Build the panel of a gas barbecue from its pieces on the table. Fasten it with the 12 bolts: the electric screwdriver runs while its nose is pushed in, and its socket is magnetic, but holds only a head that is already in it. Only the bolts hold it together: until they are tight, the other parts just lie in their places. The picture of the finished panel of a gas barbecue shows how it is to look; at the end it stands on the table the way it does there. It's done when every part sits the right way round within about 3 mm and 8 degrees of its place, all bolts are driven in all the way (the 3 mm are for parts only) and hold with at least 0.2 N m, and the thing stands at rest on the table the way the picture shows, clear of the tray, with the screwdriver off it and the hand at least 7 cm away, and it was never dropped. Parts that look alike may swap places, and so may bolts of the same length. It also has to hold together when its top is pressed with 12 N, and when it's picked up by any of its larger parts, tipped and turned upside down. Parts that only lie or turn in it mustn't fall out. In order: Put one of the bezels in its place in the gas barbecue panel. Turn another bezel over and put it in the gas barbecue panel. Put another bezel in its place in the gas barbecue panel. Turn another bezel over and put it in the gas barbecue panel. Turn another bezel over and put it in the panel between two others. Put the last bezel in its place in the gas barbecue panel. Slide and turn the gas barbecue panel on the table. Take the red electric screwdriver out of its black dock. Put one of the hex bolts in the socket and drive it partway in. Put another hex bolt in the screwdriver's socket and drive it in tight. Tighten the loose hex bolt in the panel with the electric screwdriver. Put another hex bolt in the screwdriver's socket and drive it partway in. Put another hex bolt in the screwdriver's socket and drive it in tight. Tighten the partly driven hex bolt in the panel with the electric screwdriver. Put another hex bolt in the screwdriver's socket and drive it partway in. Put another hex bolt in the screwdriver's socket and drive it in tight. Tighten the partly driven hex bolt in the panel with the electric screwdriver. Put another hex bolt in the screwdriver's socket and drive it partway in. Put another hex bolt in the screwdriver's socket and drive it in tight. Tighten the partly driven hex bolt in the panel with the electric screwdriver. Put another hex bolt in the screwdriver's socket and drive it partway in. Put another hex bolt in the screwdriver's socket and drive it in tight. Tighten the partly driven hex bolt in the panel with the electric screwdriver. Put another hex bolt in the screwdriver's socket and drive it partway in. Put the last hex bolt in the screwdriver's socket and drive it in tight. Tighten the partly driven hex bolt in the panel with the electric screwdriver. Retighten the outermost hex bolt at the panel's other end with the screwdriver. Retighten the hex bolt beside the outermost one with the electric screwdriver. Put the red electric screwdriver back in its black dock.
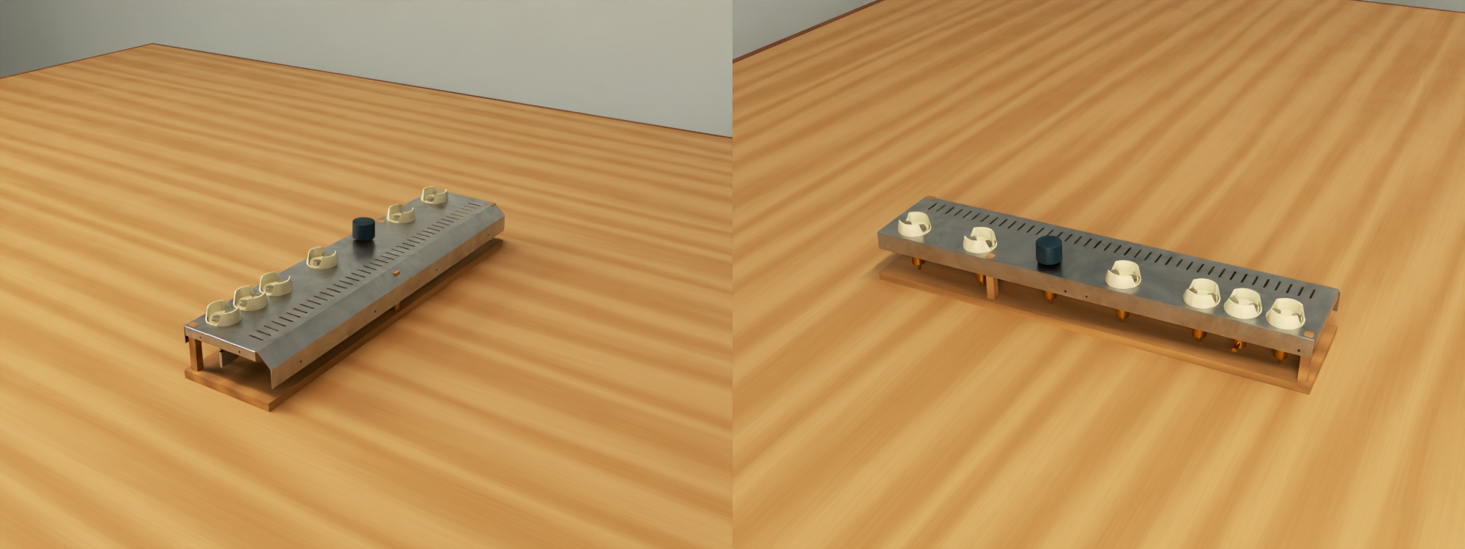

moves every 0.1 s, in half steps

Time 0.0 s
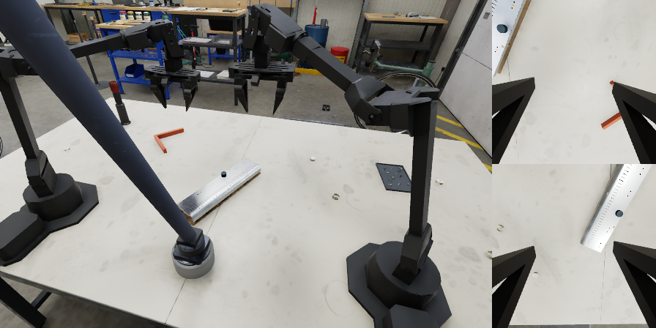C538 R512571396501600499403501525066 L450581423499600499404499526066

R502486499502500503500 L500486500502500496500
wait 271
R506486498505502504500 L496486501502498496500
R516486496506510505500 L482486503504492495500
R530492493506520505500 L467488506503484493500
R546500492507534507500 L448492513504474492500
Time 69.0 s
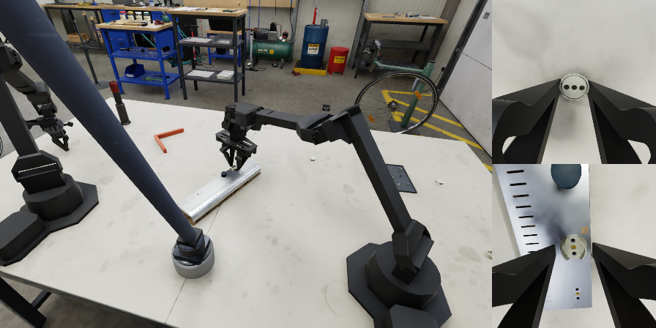C538 R494633418498600498427500568031 L320643460500600501561501420022

R495440506 L495460511
R493430507505498511500 L503456510507500503500
R494418512502498516500 L516454506506500498500
R494414516495496523509 L535454504507502493500
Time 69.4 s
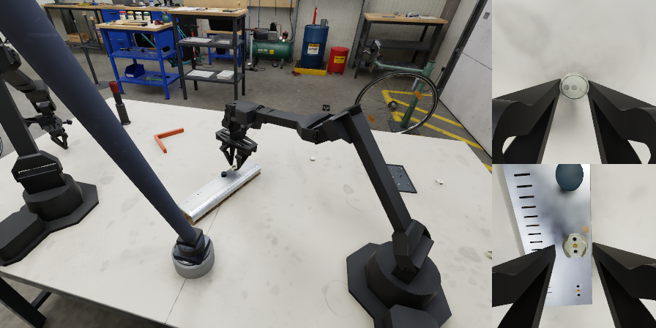C538 R494631418497600497426500568031 L321640459500600501561501421022

R501420522485496531500 L557452504508502487500
R504420526476494542500 L583454502508502480500
R506416533470494554500 L606458500507502473500
R506416535465496565500 L625462499508502467500
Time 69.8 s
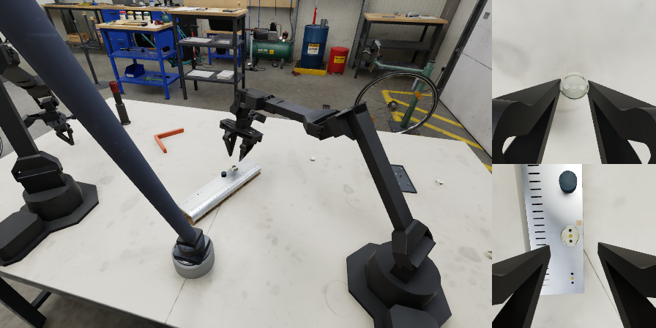C538 R495622420480597484424495565040 L331635459510599503560496420022

R507420537464500573500 L637462495508502463500
R508418539467506581500 L643462493506502461500
R508408539475512585500 L646460491505502459500
R510408537481520587500 L646460491502502459500
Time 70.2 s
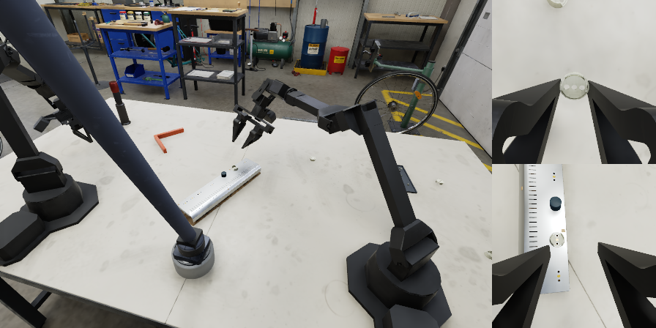C538 R497612426444576467430478568040 L353631457531595504558485420022

R510412537487530585500 L646460491501502460500
R509408540496538584500 L646460491500502458500
R509408543501548580500 L646458494498502460500
R510418545504554574500 L646458494497502458500
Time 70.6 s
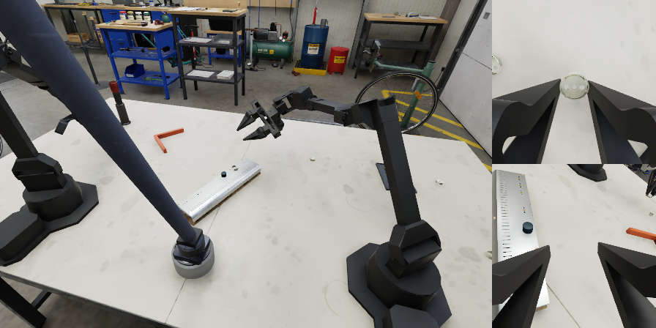C538 R499606432413542476457458580040 L376627455551586502552471419022

R510428545505562568500 L646460494492502459500
R507438544506564560500 L643464490490502458500
R498446541507560551500 L643468486487502458500
R487452537508552541500 L643468486487502458500
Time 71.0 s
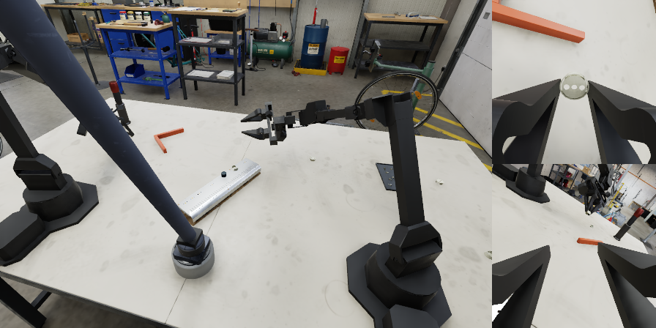C538 R500602439401512507500450586040 L398622454569573497542456421022

R477456529506542533500 L642462489485504459500
R471462521505530524500 L642458489486504461500
R470478517501518514500 L642454492486504461500
R476492515 L643452493485502459500
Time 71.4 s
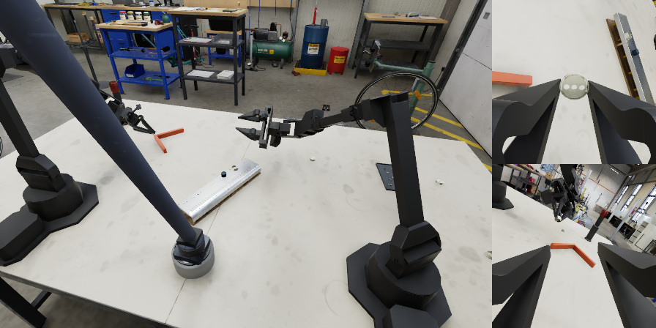C538 R496601443403499526523450584040 L420617451582556489530442424022

R485500511 L643456496484502460500
L643456496482502461500
L643456496480502462500
R496480505504502502500 L643452496479504461500
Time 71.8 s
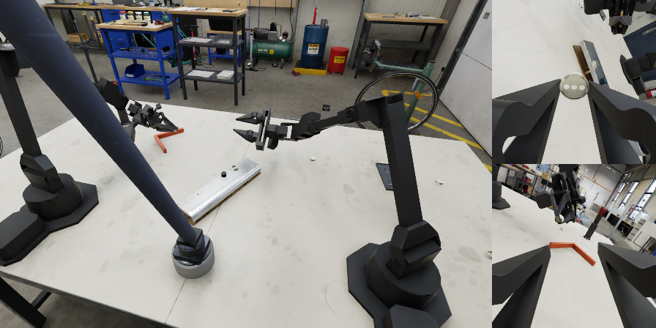C538 R494603444404499527524452584040 L439613449590540484518431430022

L643452496478504462500
L643452496476502463500
L640454496477502465500
L631456494479502468500
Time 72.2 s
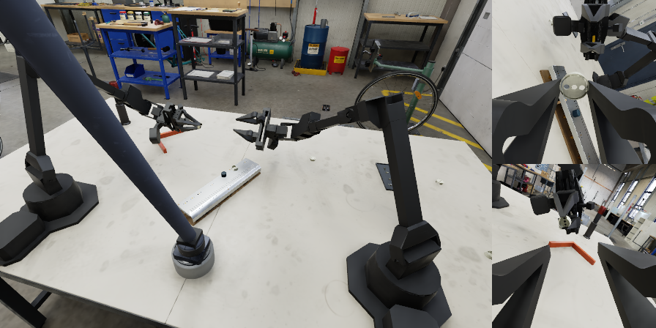C538 R494603444404499528525452584040 L464607447596518477501419441022

L617458495482502471500
L594462497484502477500
L570468499488502479500
L547472501
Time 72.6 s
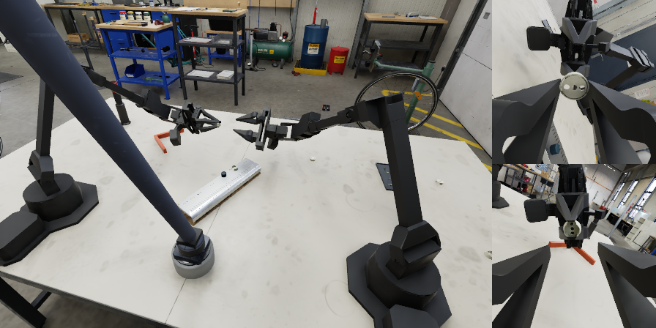C538 R494603444404499528525452584040 L479604446597506475492415449022

hold
L515480504498500494500
L508482504
hold
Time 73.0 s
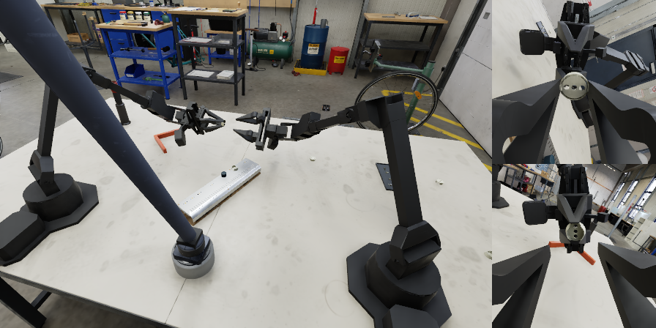C538 R494603444404499528525452584040 L483603445597502475489413451022

hold
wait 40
R489478505504502505497
R475478510500502507500
R462478515500504510497
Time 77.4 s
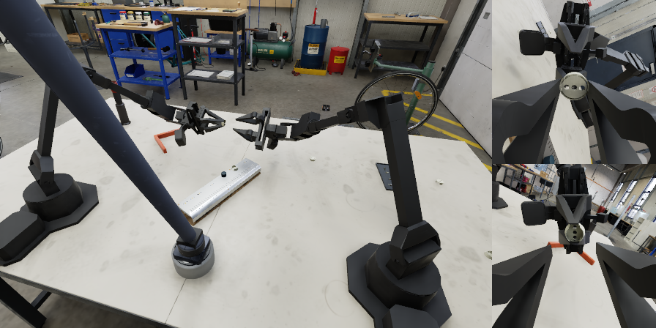C538 R494603445404499529526452584037 L483603446597501475489413451022

R454478515500504510497
R459478512500504510497
R469478512
R481478511
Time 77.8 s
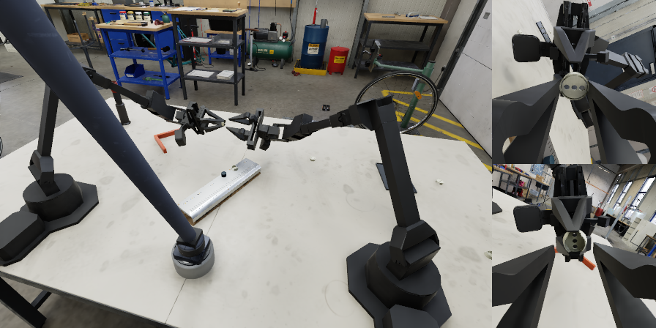C538 R488603446405496530528455585033 L483603446597501475489413451022

hold
hold
R496478505
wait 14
R492480503
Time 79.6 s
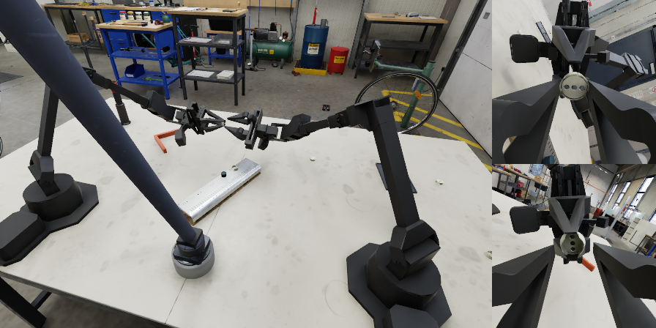C538 R487603447405496531529456585033 L483603446597501475489413451022

R488480504
R485478506502500503500
R484478504
R486476505
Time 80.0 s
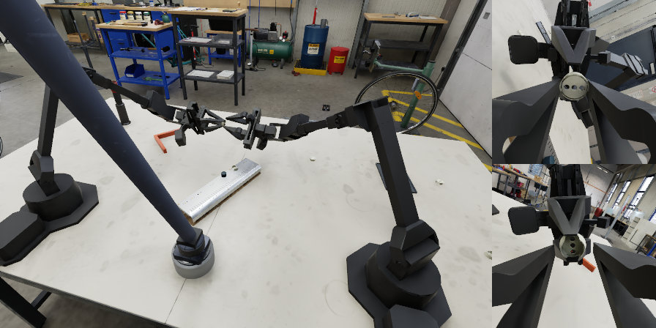C538 R486603447405496531529456585033 L483603446597501475488413451022

R490478503
hold
hold
hold
R495478504504500502500
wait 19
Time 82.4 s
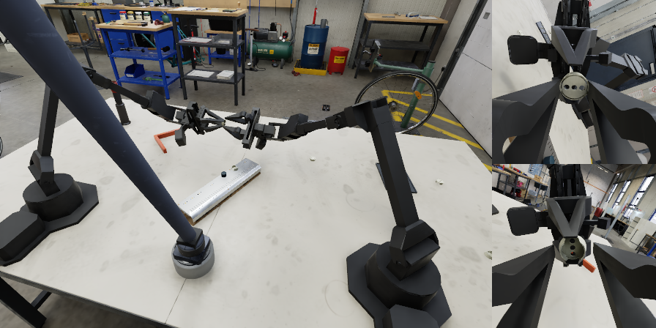C538 R485603448405496531529456585033 L483603446597501475488413451022

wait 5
R496478501504500502497
hold
R496478501502498503497
R496478501502498503497
